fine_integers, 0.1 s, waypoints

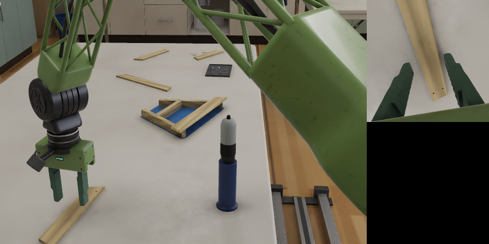R 857 179 797, 0 0 -100, 77 64 0, 50. Base. Camera -75 478 1381, 78 -49 -39, -54 -84 -2
85653,17874,79654,-13293,-28463,-14,5049,0,0,0

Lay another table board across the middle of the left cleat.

85661,17851,76826,-13385,-28413,-14,5049,-44,28,3
